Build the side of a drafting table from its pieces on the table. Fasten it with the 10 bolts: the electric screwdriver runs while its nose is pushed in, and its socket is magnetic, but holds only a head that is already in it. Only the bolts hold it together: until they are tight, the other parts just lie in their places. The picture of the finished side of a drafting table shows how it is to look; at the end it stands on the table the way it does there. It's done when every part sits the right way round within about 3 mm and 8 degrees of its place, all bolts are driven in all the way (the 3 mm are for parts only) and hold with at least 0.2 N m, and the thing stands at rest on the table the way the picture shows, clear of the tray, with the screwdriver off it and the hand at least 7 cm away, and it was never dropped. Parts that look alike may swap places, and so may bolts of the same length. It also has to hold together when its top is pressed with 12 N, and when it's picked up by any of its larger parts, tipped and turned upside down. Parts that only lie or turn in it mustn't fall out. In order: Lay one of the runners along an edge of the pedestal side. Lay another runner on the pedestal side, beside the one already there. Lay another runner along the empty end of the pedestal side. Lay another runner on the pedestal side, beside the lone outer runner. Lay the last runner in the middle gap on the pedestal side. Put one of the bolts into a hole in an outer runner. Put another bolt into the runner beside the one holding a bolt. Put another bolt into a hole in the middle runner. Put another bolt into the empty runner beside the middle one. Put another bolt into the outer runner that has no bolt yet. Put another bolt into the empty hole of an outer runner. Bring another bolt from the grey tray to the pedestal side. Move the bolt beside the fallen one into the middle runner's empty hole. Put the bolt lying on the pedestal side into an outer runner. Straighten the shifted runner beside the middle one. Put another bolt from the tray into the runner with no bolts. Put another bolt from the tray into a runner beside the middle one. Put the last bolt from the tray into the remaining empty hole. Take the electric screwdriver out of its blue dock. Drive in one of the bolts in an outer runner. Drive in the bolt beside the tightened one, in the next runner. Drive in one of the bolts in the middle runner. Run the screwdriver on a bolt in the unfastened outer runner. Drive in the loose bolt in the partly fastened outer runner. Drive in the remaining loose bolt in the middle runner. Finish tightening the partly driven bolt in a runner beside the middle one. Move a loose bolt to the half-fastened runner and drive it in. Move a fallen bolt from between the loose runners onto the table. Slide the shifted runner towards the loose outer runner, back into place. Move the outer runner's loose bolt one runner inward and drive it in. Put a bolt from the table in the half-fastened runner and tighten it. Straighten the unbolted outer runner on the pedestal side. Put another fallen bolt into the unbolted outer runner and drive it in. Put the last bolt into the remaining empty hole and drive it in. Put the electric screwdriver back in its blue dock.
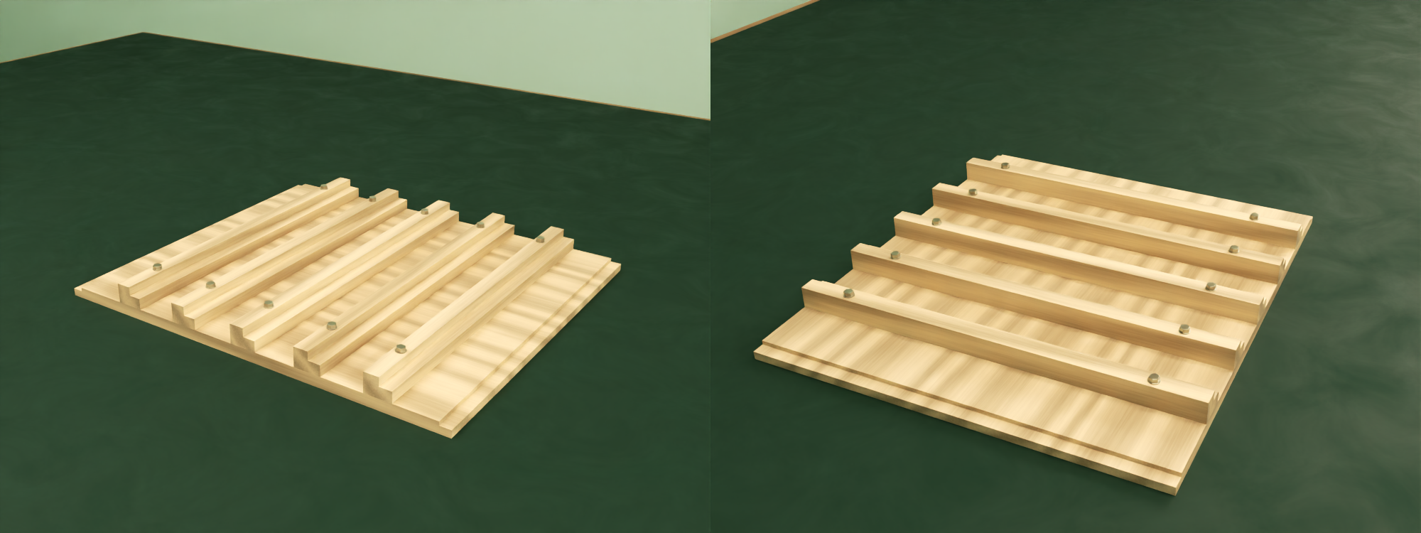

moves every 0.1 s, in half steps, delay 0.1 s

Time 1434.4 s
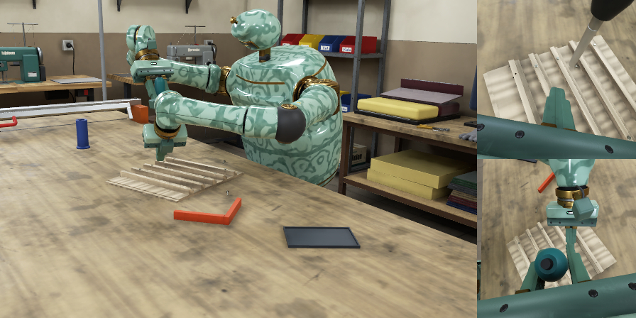C515 R448554594535580450419499442030e419535690 L448590584475578557594505534000e532554543

L596512453436510487508
L600514452435512486500
L600512452436512483500
L599510450434512481500
L596508453436512480500
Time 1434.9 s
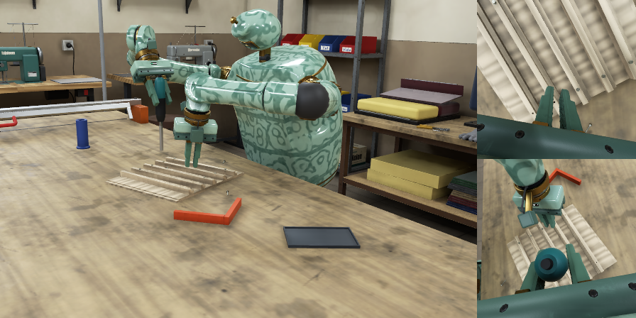C515 R448554594535580450419499442030e419535690 L472592572487599509597511520011e545539539

L594504454439512478500
L581502460448510480500
L560500471461506485500
L535500484476504492500
L517500493489502495500
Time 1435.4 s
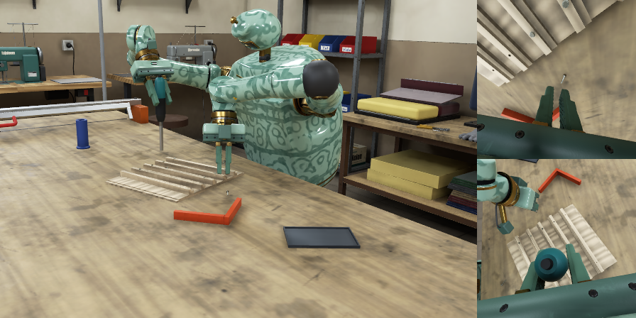C515 R448554594535580450419499442030e419535690 L493593562500593462600503508011e549527541

hold
hold
hold
hold
hold
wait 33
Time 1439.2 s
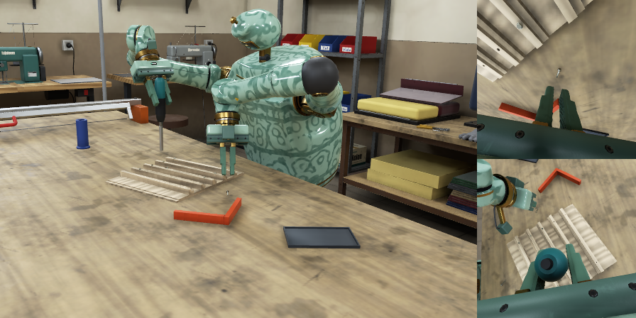C515 R448554594535580450419499442030e419535690 L495593561502591458600501507011e549526541

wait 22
L500502500
L500510500
L500520500500502500500
L502532499498504501500
L503538501498504501500
L503536501500504500500
